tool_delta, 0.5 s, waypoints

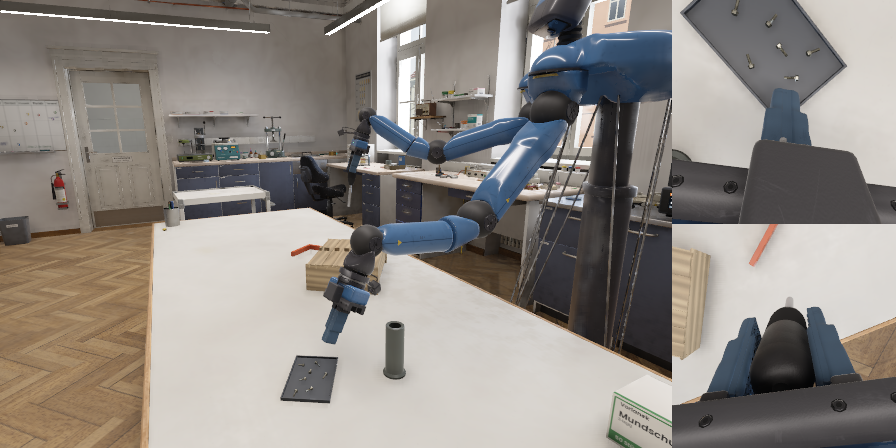R 63 156 1677, -31 95 -1, -18 -5 98, 38. L -22 436 780, -38 89 -26, -55 1 84, 0. Base. Camera 501, 0 23 97, 100 2 0

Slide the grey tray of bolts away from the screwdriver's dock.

R500500499500499500490 L496498510500500500501 B500500499
